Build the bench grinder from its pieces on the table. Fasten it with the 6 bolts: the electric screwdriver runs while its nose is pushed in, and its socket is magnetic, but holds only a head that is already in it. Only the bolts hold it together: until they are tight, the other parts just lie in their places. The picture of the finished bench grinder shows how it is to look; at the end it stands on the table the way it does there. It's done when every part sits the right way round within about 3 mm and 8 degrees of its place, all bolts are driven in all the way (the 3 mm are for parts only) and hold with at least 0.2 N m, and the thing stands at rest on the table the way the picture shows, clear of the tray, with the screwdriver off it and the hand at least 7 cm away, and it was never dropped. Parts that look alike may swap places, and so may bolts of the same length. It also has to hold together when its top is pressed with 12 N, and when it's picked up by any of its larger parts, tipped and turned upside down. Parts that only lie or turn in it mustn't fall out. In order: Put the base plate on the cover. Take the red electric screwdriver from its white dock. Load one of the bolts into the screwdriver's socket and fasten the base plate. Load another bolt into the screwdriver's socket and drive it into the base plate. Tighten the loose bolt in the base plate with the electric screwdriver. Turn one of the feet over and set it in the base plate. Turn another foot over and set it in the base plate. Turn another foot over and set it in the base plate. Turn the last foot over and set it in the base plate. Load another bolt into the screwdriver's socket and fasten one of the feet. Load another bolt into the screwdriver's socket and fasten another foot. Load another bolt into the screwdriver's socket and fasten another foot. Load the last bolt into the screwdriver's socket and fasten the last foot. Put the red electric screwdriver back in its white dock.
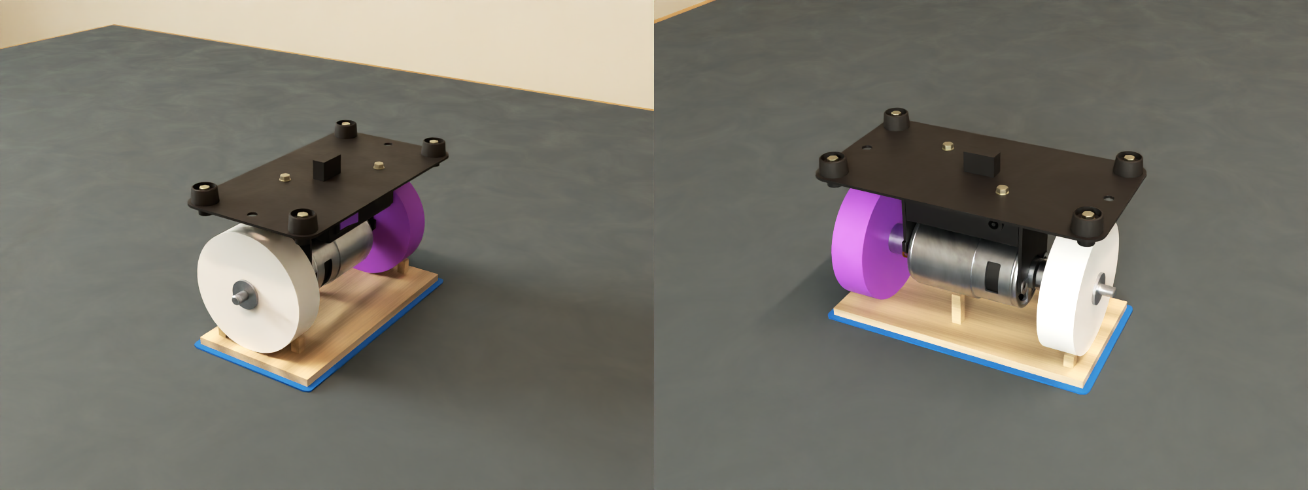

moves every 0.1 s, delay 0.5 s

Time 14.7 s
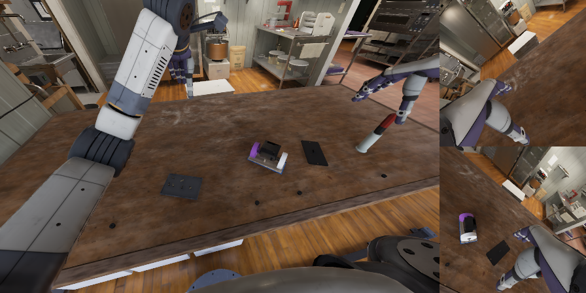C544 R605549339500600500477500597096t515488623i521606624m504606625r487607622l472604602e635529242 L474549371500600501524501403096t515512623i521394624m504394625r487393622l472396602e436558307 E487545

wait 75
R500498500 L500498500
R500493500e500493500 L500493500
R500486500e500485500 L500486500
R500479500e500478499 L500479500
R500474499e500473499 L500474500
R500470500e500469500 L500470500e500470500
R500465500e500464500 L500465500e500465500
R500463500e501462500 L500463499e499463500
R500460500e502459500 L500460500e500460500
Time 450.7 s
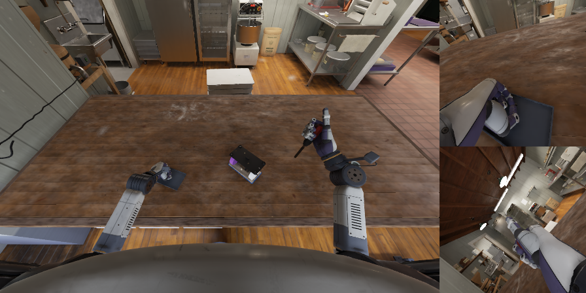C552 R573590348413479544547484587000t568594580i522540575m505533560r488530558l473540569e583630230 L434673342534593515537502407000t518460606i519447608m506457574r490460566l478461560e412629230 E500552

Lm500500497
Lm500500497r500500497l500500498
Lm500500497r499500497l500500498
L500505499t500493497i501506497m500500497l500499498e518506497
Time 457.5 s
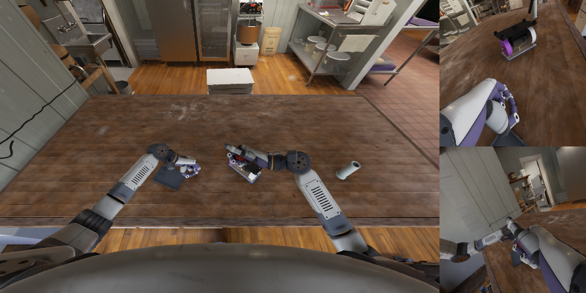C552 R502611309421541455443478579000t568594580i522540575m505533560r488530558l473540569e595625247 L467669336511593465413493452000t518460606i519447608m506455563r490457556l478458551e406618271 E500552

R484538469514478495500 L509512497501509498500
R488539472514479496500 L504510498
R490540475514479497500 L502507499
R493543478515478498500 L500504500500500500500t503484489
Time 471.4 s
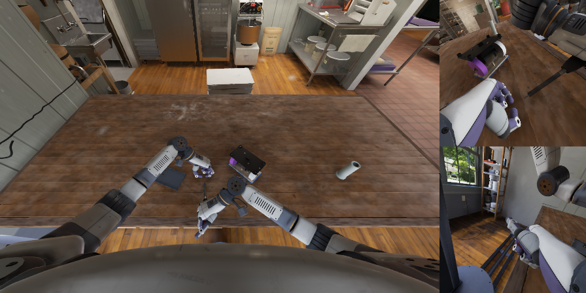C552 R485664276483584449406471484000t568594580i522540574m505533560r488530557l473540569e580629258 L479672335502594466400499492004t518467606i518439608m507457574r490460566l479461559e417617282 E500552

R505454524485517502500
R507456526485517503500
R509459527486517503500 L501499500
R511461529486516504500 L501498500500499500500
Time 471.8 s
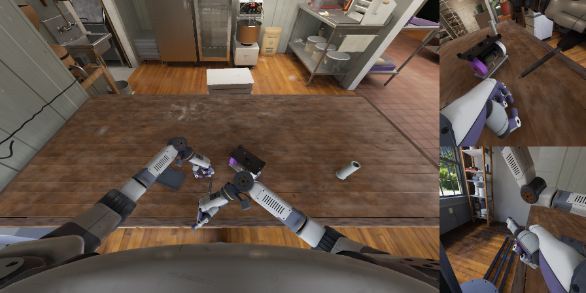C552 R486646278474575439404473508000t568594580i522540574m505533560r488530557l473540569e584628257 L479672335502594466400499492004t518467606i518439608m507457574r490460566l479461559e417617282 E500552

R513462531486517506500 L505494500501495500500
R515465532487516507500 L510488500502489500500
R518468533487517507500 L517479500504482499500e496510482
R521471533488516508500 L523471502505476499500
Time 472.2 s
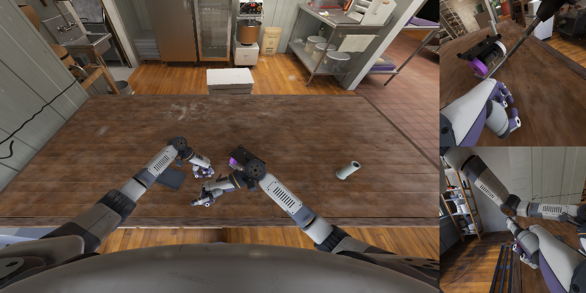C552 R487628287458561433410475535000t568594580i522540574m505533560r488530557l473540569e586627258 L479672335502594466400499492004t518467606i518439608m507457574r490460566l479461559e417617282 E500552

R524474532489516509500i500500497 L527469502506472499500
R527476533490516509500 L529470502507471500500
R530477534490516510500 L530472501507470500500t500499499i500502499
R532479534490516510500 L530474500507470501500t500497498i501504498m500500498r500500498l500500498
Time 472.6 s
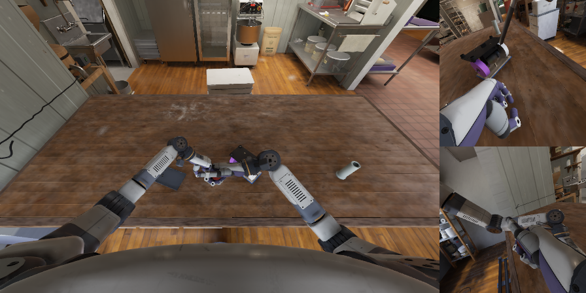C552 R492614299439544435422477558000t568594580i522540574m505533560r488530557l473540569e589626257 L482669336505594468402500483004t518467606i518439608m507457574r490460566l479461559e416619278 E500552

R534482533491516511500e501502489 L531476500506470501500t500496498i501505498m500500497r500500497l500500497
R537485531492516511500 L531478500506470502500t500500501i500499501m500500501r499500500l500500501
R540487529493516512500 L532480500506469503500r500500502l500500502e536511491
R541489528494516512500 L533482500506469504500r500500502l500500502e534506500
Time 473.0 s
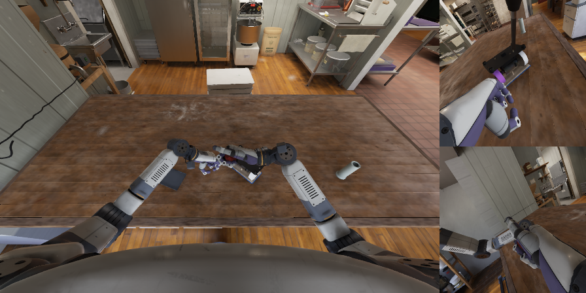C552 R500603313421527444439480576000t568594580i521540574m505533560r488530557l473540569e592625254 L493657337516597480414504449003t518467606i518439608m507457574r490460566l479461559e417624270 E500552

R542491526495515513500 L533485500505470504500i500499500e532501510
R542493523496515513500 L531488501505472504500e535499514
R540496520496514512500 L526490502504476504500
R534500515497512510500 L519493502503481503500
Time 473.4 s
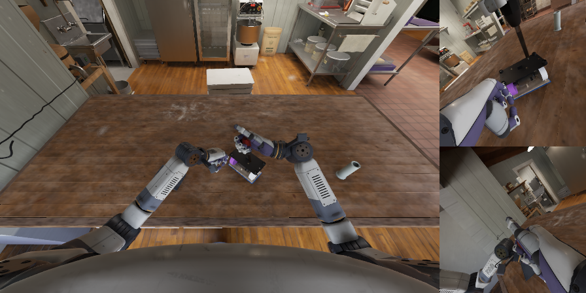C552 R513595326409508460459482590000t568594580i521540574m505533560r488530557l473540569e592626250 L505648338520598496441508420000t518464605i519442607m507457573r490460565l479461558e428629265 E500552

R524504509498508506500 L511496501502489502500
R512506505499504503500 L505499500501495501500
R503504502500502501500
hold
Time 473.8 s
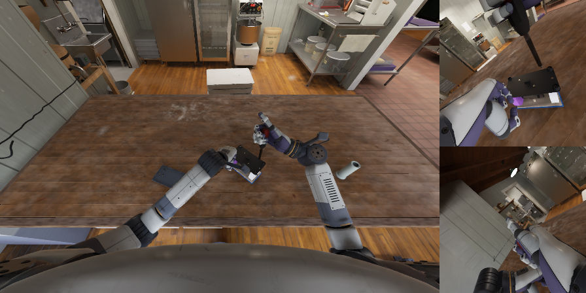C552 R527592335403492477479483596000t568594580i521540574m505533560r488530557l473540569e590627246 L515643338515599508471512405002t518466607i518440608m507457575r490460566l479461559e437629267 E500552

R500500500500500500500
hold
hold
R499500500500500499500
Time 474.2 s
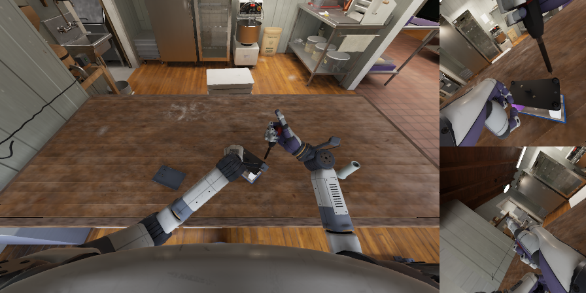C552 R538593340402481489492485599000t568594580i521540574m505533560r488530557l473540569e587629243 L520640339511599513488515402002t518466607i518440608m507457575r490460566l479461559e447629268 E500552

hold
hold
hold
hold
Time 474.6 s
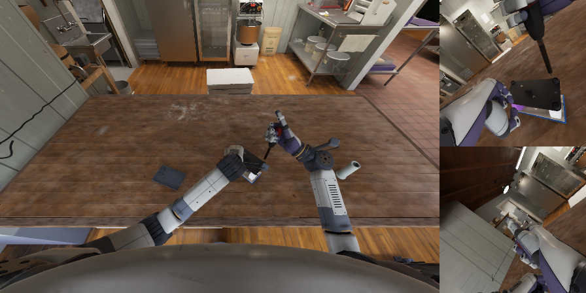C552 R538593341402481490493485599000t568594580i521540574m505533560r488530557l473540569e587629242 L520640339511599513488514402002t518466607i518440608m507457575r490460566l479461559e447629268 E500552

hold
hold
hold
hold
hold
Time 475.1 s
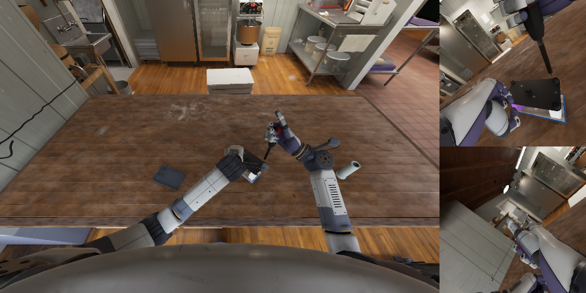C552 R538593341402481490493485599000t568594580i521540574m505533560r488530557l473540569e587629242 L520640339511599513488514402002t518466607i518440608m507457575r490460566l479461559e447629268 E500552

hold
hold
hold
hold
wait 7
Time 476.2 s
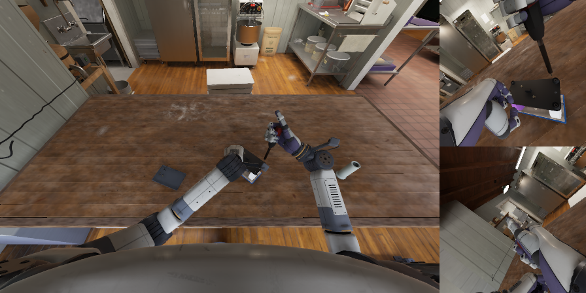C552 R538593341402481490493485599000t568594580i521540574m505533560r488530557l473540569e587629242 L520640339511599513488514402002t518466607i518440608m507457575r490460566l479461559e447629268 E500552

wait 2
R500500499 L500500501500501500500
R500501498 L502500505500504501500
R501503497 L504500510500509501500
R501505497 L507500517500517500500
R501506496 L508500524500524500500e483486529
R500506497501500500500 L509499529500528500500
R500504497 L510499531500530500500
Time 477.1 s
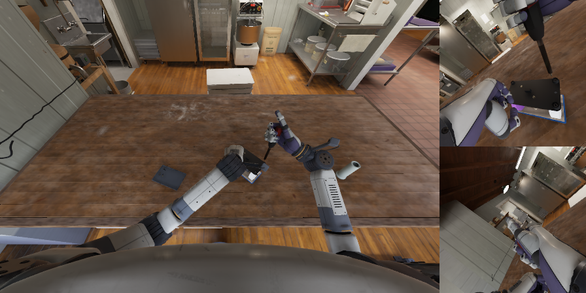C552 R538593340402481490493485599000t568594580i521540574m505533560r488530557l473540569e587629242 L521641339511599513487514402002t518466607i518440608m507457575r490460566l479461559e447629268 E500552

L511499532500531500500
L512498533500531499500
R500500500 L511498532500530499500
L509499528500527499500
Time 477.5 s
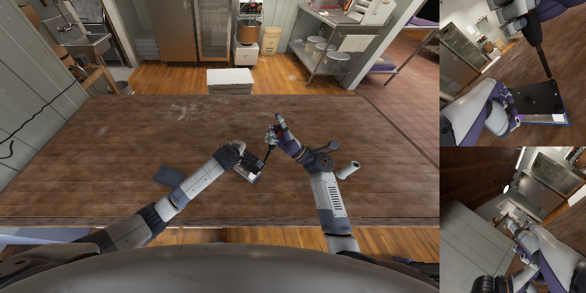C552 R538595339402481490493485599000t568594580i521540574m505533560r488530557l473540569e587629240 L524641348513599510460514410002t518466607i518440608m507457575r490460566l479461559e442624278 E500552

L507499522501521499500
L505499514501513499500
L503499506500506499500
L501499502500502500500
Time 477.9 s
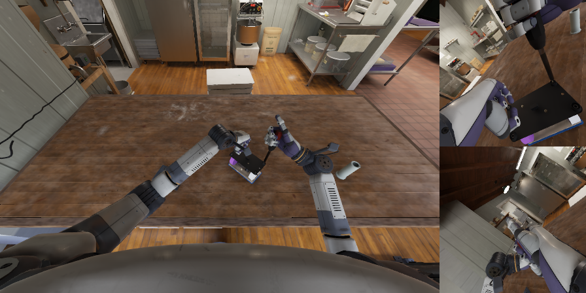C552 R538596339402481490493484598000t568594580i521540574m505533560r488530557l473540569e586629240 L528641360515599503428513432002t518466607i518440608m507457575r490460566l479461559e440614293 E500552

hold
hold
hold
hold
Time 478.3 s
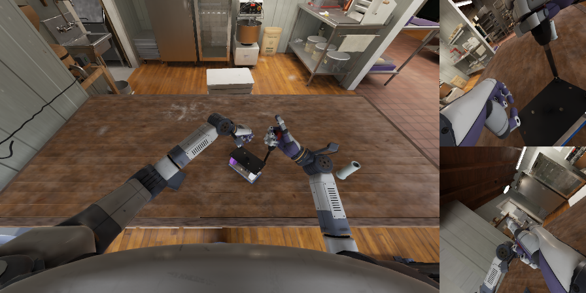C552 R538596339402481490493484598000t568594580i521540574m505533560r488530557l473540569e586629240 L530640366516599501415514449002t518466607i518440608m507457575r490460566l479461559e442607300 E500552

hold
hold
hold
hold
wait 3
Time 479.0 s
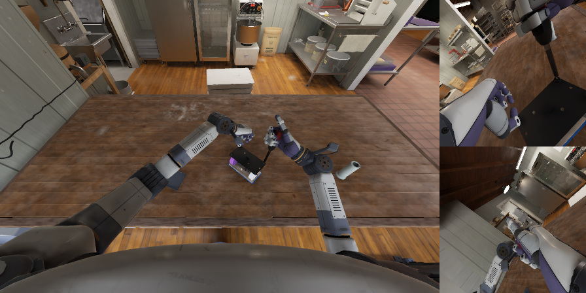C552 R538596339402481490493484598000t568594580i521540574m505533560r488530557l473540569e586629240 L530640366515599501415514449002t518466607i518440608m507457575r490460566l479461559e442607300 E500552

hold
hold
hold
hold
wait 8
